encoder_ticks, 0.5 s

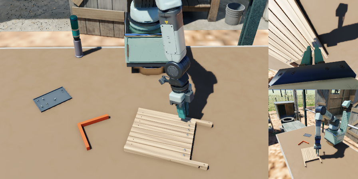R joints -4 50 12 121 -46 1 2, 411 109 62, 13 18 -97, -82 58 0, 13. Camera 1209 -91 915, -74 0 -67, 1 100 0
2003,2615,2188,3422,1524,2058,2076,13

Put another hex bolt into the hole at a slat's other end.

2161,2579,2262,3437,1512,2258,2027,13
